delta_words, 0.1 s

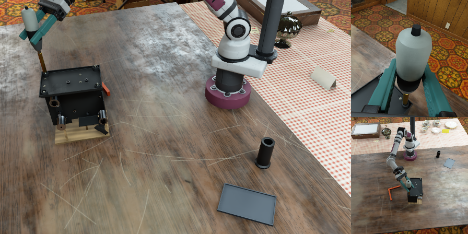R -406 467 865, -51 46 -73, -82 0 57, 36. Camera 795, 1 66 75, 100 -1 0

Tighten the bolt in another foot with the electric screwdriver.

R down 2 away 1 tipaway 0 close 36
